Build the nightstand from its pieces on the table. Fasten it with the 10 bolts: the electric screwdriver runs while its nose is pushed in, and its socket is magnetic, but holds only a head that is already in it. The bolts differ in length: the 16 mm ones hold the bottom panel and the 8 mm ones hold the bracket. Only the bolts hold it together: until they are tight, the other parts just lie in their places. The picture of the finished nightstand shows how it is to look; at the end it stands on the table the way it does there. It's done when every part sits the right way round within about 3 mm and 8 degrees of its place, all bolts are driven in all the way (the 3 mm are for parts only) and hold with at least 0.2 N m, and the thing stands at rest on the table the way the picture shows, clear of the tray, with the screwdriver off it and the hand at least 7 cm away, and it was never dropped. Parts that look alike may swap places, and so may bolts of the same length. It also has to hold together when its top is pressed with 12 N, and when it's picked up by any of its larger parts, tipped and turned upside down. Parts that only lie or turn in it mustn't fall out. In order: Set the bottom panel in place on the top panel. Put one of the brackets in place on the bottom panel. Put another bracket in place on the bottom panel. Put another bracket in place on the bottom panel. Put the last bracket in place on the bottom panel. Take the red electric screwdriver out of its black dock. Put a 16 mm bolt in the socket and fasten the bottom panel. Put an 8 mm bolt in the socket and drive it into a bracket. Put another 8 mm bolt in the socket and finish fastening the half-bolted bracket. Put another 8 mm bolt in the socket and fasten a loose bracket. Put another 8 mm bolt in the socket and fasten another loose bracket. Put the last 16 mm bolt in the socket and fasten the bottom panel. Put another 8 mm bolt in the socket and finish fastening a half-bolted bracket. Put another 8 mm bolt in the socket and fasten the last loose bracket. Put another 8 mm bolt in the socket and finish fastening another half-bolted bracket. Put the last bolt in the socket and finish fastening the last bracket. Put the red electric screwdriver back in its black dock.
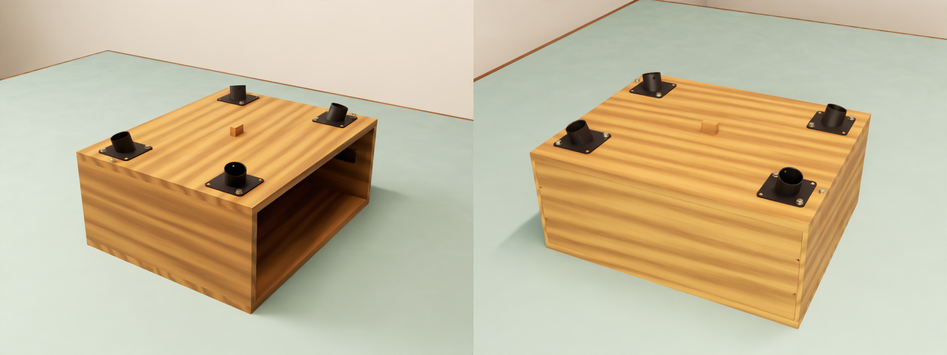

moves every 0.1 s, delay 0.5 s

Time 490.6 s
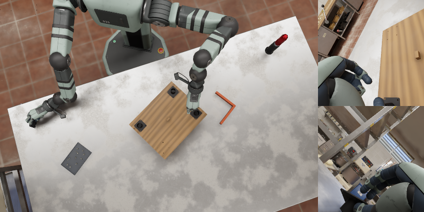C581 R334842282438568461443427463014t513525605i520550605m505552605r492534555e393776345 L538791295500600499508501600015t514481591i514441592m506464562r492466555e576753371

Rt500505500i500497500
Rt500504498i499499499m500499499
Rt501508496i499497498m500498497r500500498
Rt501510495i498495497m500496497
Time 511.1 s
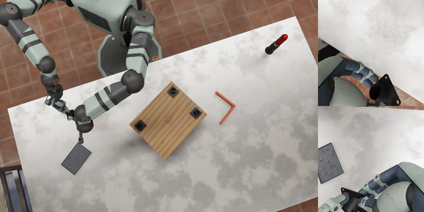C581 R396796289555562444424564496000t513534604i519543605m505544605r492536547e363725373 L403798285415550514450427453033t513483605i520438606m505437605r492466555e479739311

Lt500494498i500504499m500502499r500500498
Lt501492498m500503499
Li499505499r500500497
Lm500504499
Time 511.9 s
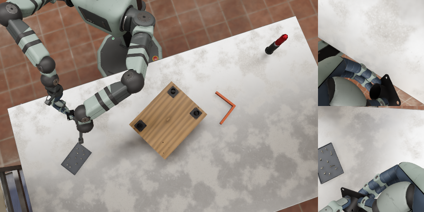C581 R396796289555562444424564496000t513534604i519543605m505544605r492536547e363725373 L403798285415550514450427453018t513477604i520446606m505446605r492466554e479739311

Lr500500498
Lr500499498
hold
Lr500499499
Lr500499499
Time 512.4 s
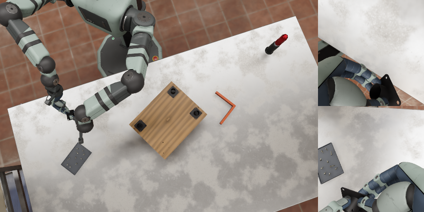C581 R396796289555562444424564496000t513534604i519543605m505544605r492536547e363725373 L403798285415550514450427453018t513477604i520446606m505446605r492466550e479739311

Rt501505498i500498499m500498499
Rt500501500i500499500m500499500
Rt500499500i500501500m500501500
hold
Rt500499500i500501500m500501500
Rt500499500i500502500m500502500
Rt500497500i500503500m500503500
hold
Rt500498500i500503500m500503500r500499503
Rr500498505
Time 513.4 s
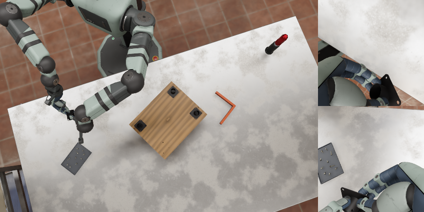C581 R396796289555562444424564496000t513532604i520545605m506545605r492536547e363725373 L403798285415550514450427453018t513477604i520446606m505446605r492464548e479739311

Rt500498500i500504500m500503500r500498506
Rt500497500i500504500m500504500r500499505
Rt500497500r500500504
hold
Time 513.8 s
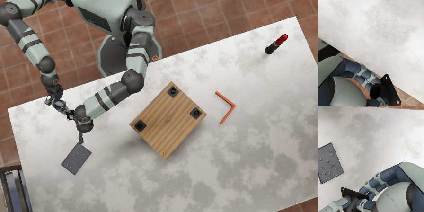C581 R396796289555562444424564496005t513530604i520547605m506548605r492536547e363725373 L403798285415550514450427453018t513477604i520446606m505446605r492464548e479739311

R499499502t500497500i500502500m500502500
R497497504i500502500 Li499505498
R494493507t500497500i500503500m500503500
R492490510
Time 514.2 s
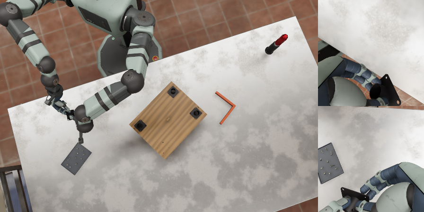C581 R396796289555562444424564496011t512528604i520551605m506551605r492534553e363725373 L403798285415550514450427453018t513477604i520446606m505446605r492464548e479739311

R489487513t500497500i500503500m500503500
R486484516t500496500i500504500m500504500
R486483516t500497500i500503500m500503500 Li500505499
R489487513t500496500i500504500m500504500
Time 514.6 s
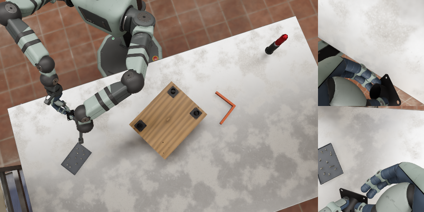C581 R395795289555562444424564496016t512525604i520554605m506554605r492534555e363724373 L403798285415550514450427453018t513477604i520446605m505446605r492464548e479739311

R494492508
R498496504
hold
hold
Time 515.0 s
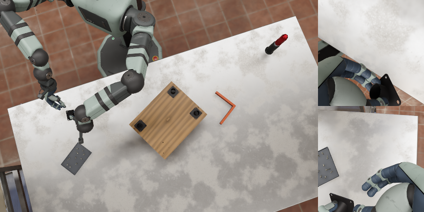C581 R390790295555562444424564496024t512521604i520557605m506558605r492534555e358721379 L403798285415550514450427453018t513477604i520446605m505446605r492464548e479739311

hold
hold
hold
hold
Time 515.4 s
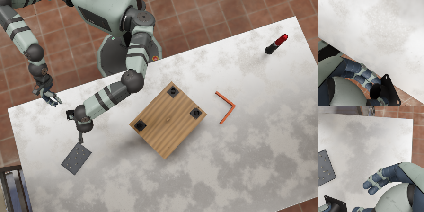C581 R388787297555562444424564496030t512518604i520561605m506561605r492534555e355719383 L403798285415550514450427453018t513477604i520446605m505446605r492464548e478739311

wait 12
L503500500
L508500498499502498500
L517500495498505496500
L527500491497507494500
L536501487496510492500
L543501484495512490500
L546501483494513489500
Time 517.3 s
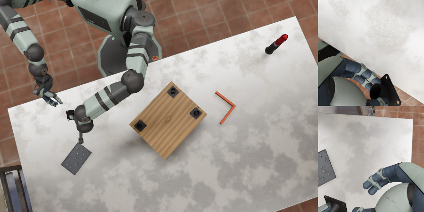C581 R388787297555562444424564496030t512518604i520561605m506561605r492534555e355719383 L404798285415550514450427453018t513477604i520446605m505446605r492464548e479739311

L547501483494513489500
L547501483494513489500
L548501483494513489500
L548501482495513489500
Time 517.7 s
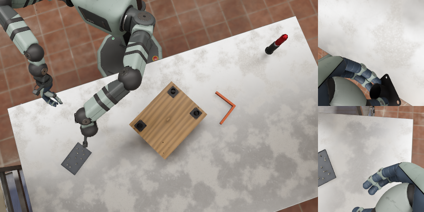C581 R388787297555562444424564496030t512518604i520561605m506561605r492534555e355719383 L415799281421558520439430462018t513477604i520446605m505446605r492464548e476734313

L547502483495512489500
L547502483494512489500
L547502483494513489500
L547501483494513489500
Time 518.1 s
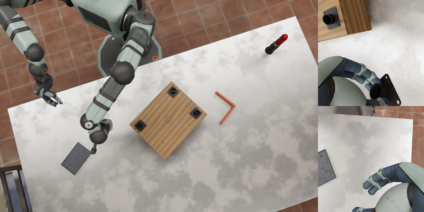C581 R388787297555562444424564496030t512518604i520561605m506561605r492534555e355719383 L435800273436571529423439481017t513476604i520446605m505446605r492464548e470730317

L547502483494513488500
L547502483494513489500
L547501484494513489500
L546501484494512489500
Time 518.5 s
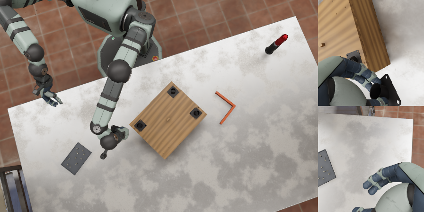C581 R388787297555562444424564496030t512518604i520561605m506561605r492534555e355719383 L456801264454582533413451501017t513476604i520446605m505446605r492464548e467729318

L546502484495513489500
L544503486495512489500
L540502487495511490500
L531500490496509493500t502493498
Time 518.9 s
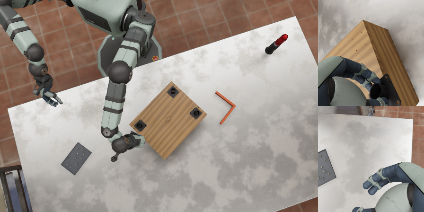C581 R388787297555562444424564496030t512518604i520561605m506561605r492534555e355719383 L477803256475591533408466522017t513476604i520446605m505446605r492464548e468730317

L521499494497506495500
L511499497498503497500
Lt500493499
hold
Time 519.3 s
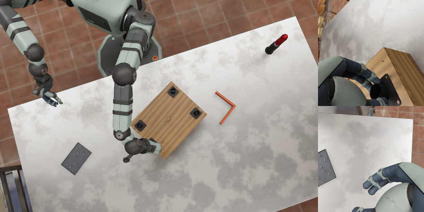C581 R388787297555562444424564496030t512518604i520561605m506561605r492534555e355719383 L497804248495596529410483541017t513476604i520446605m505446605r492464548e472732315

hold
Lt501492498
hold
hold
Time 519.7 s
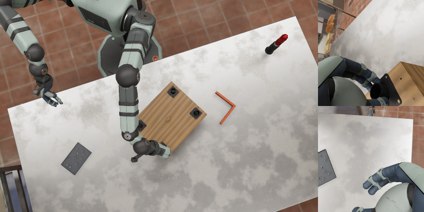C581 R388787297555562444424564496030t512518604i520561605m506561605r492534555e355719383 L507804244505597525414492550017t514477604i520446605m505447605r492464548e475733314

hold
Lt500492498
hold
hold
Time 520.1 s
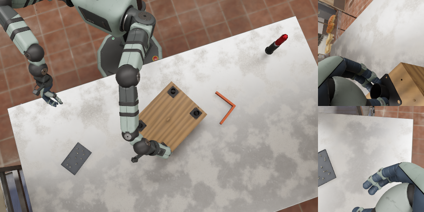C581 R388787297555562444424564496030t512518604i520561605m506561605r492534555e355719383 L508805244506597525414492550018t513477605i520447605m505447605r492464548e475733314

hold
hold
hold
hold
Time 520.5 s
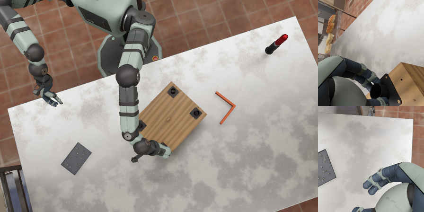C581 R388787297555562444424564496030t512518604i520561605m506561605r492534555e355719383 L508805244506597525414492550017t513477604i520446605m505447605r492464548e475733314

Li498505499
hold
hold
hold
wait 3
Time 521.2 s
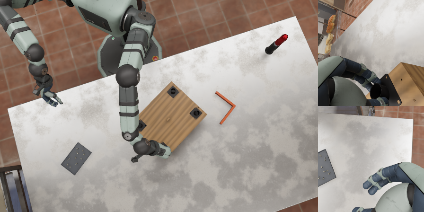C581 R388787297555562444424564496030t512518604i520561605m506561605r492534555e355719383 L508805244506597525414492550017t513477604i520446606m505447605r492464548e475733314

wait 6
Li500505498
hold
Lt500493498
Li499505499
Lt500492498
hold
hold
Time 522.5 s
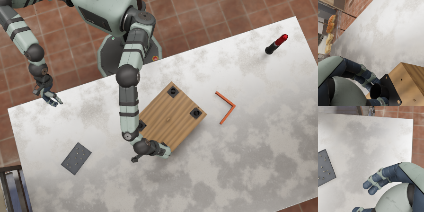C581 R388787297555562444424564496030t512518604i520561605m506561605r492534555e355719383 L508805244506597525414492550017t513477604i519446606m505447605r492464548e475733314

hold
hold
hold
hold
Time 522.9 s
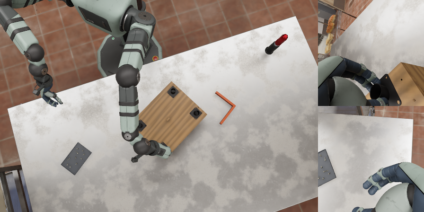C581 R388787297555562444424564496030t512518604i520561605m506561605r492534555e355719383 L508805244506597525414492550018t513477604i520446605m505447605r492464548e475733314

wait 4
L500500502
L500504502
L500509502
L501515503501499499500
L501517503
L501514502501499500500
L500510502
L499506502
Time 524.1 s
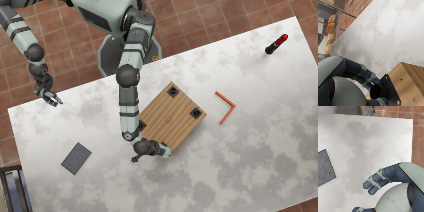C581 R388787297555562444424564496030t512518604i520561605m506561605r492534555e355719383 L508805244506597525414492550017t513477604i520446606m505447605r492464548e475733314

L499504502
L500502501
L500502501
hold
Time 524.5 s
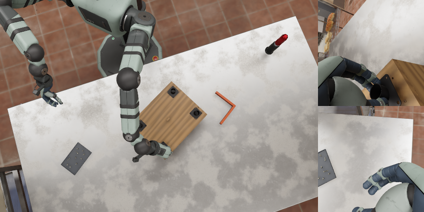C581 R388787297555562444424564496030t512518604i520561605m506561605r492534555e355719383 L508812244506596526413492549017t513477604i520446606m505447605r492464548e475737312

L499500502
Lm500503499
Li500504499
hold
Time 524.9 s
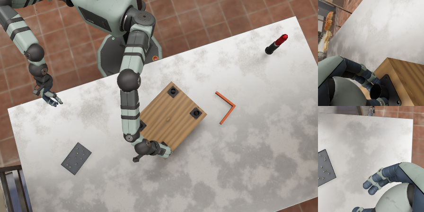C581 R388787297555562444424564496030t512518604i520561605m506561605r492534555e355719383 L508815244506596526413492549017t513477604i520446606m505447605r492464548e475739312

hold
Lt500494499
hold
Lm500504499
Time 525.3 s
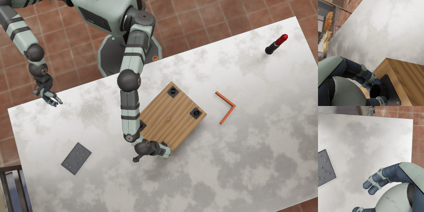C581 R388787297555562444424564496030t512518604i520561605m506561605r492534555e355719383 L508815244506596526413492549013t513474604i519449605m505447605r492464548e475739311

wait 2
Lt500495499
Lt500496499m500503499
Li500502500r500500501
Lt500497499i500501500
Lt500498499m500502499r500501502
Lr500501502
Lt500499500r500501503
Lt501497499
Lt501494499i499503499m500503499r499500500
Li499503499m500504499r500499498
Lt500494499i499503499
L500499502r500499498
Lt500495499
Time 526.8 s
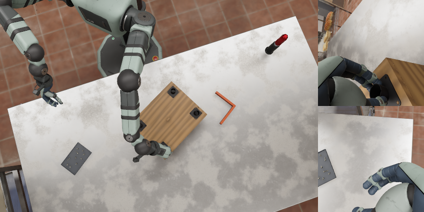C581 R388787297555562444424564496030t512518604i520561605m506561605r492534555e355719383 L508815244506596526413492549013t513474604i520449605m505448605r492465550e475739311

Lt500496499i500502500m500503499
Lt500497499i500501500
Lt500498500r500501501
Lt499499500m500502500r500501502
Li500500499r500501503
Lt499499500r500501503
Lm500501499
Lt500498499i500502500m500502499r500500502
Li500500501m500501499
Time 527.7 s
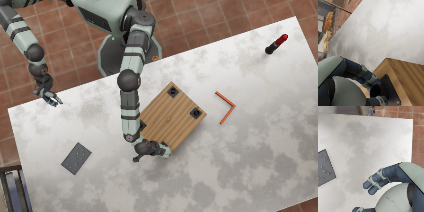C581 R388787297555562444424564496030t512518604i520561605m506561605r492534555e355719383 L508815244506596526413492549013t513474604i520450605m506448605r491465549e475739311

Li500501501m500502500
Lt500496499i499503499m500503499
Lt500496499i499504499r500500499
Li499503499
Lt500497500i500502500
Lt500499500i500501500m500501500
